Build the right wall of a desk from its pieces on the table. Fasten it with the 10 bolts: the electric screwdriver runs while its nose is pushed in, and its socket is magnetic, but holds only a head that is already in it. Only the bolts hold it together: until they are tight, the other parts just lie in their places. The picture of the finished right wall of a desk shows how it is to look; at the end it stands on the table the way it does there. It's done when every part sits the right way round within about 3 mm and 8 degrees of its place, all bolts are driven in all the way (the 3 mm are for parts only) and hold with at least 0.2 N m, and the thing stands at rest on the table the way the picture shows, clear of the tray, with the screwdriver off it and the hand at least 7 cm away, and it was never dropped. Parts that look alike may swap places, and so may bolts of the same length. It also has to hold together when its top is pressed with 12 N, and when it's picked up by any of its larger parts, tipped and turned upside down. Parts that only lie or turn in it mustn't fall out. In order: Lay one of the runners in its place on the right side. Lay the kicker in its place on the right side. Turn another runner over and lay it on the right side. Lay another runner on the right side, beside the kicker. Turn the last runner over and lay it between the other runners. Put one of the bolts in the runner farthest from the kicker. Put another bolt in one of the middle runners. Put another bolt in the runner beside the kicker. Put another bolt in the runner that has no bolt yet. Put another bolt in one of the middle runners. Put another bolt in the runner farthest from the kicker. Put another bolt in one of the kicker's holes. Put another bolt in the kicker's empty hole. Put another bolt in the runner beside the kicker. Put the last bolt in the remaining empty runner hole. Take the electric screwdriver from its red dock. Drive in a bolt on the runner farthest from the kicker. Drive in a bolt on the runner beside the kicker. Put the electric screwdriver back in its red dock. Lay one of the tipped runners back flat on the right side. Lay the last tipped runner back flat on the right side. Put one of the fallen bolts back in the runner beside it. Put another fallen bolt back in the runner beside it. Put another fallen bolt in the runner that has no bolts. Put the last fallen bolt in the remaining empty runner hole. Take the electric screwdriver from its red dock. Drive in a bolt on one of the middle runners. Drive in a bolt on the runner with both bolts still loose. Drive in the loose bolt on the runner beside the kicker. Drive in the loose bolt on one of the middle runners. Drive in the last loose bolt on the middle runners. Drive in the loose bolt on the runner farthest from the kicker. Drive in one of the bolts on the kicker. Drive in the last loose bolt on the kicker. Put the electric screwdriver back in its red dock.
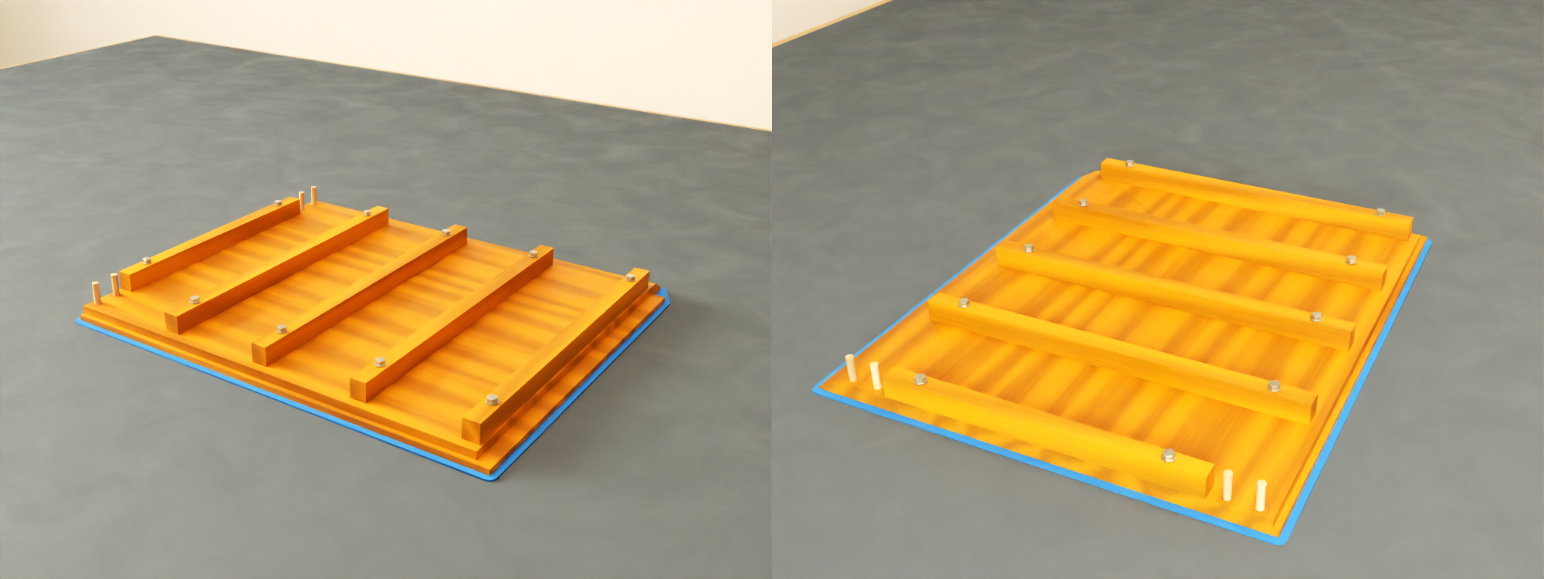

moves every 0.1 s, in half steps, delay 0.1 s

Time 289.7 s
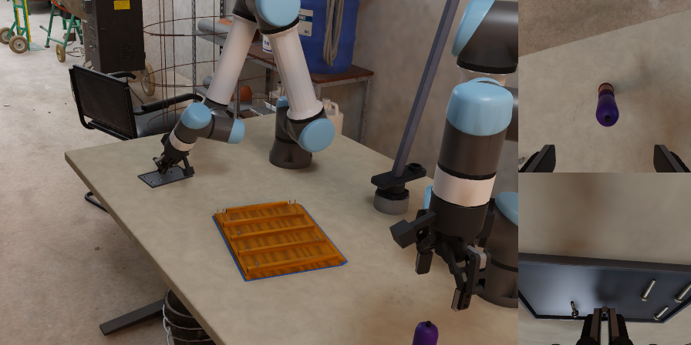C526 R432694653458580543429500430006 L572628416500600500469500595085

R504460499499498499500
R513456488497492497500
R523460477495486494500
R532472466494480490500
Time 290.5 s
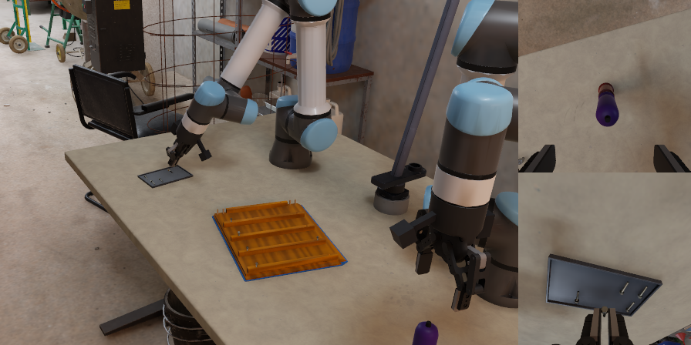C526 R444683642458587526448500415006 L572628416500600500469500595085

R550496445493466483500
R551496446493466483500
R551498446494468481500
R551498446496468480500
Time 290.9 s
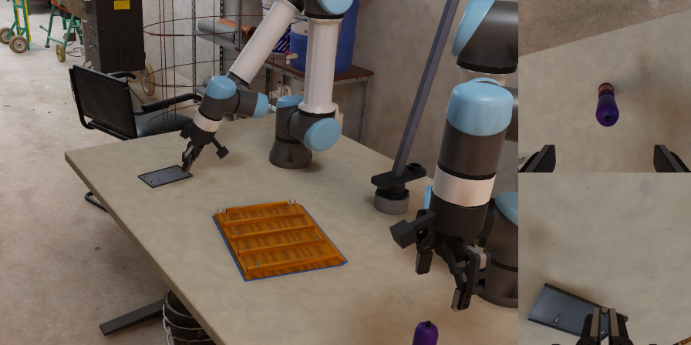C526 R455682630464593511471500404006 L572628416500600500469500595085

R551496446496466480500
R551494446496466480500
R551494446497468481500
R554494447498468480500
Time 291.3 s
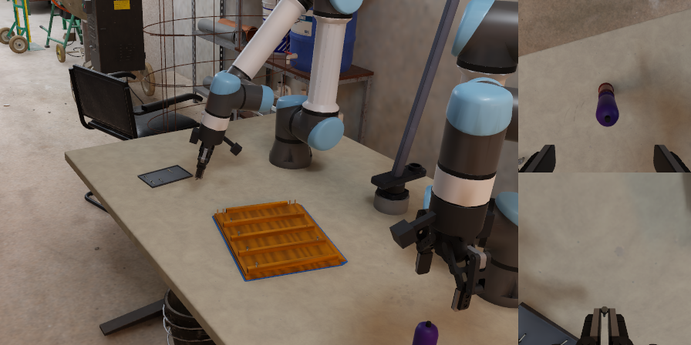C526 R466681618476597502495501400006 L572628416500600500469500595085

R554494447500466479500
R554496449501466480500
R553500451503468482500
R553500448504468480500
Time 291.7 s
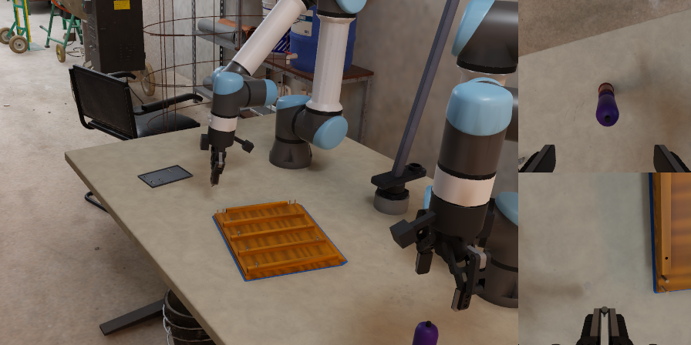C526 R478680607489599498520500402006 L572628416500600500469500595085

R553500448505468482500
R554496449505466482500
R554496449507466481500
R553494451508468482500
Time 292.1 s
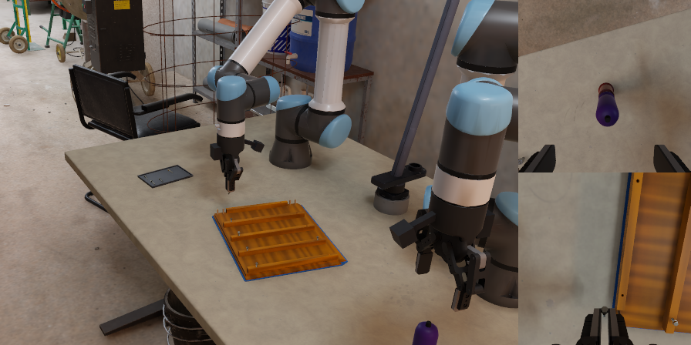C526 R489679596503600502544500410006 L572628416500600500469500595085

R551494449509468484500
R553494448509466484500
R553496451511468485500
R553496451512468487500
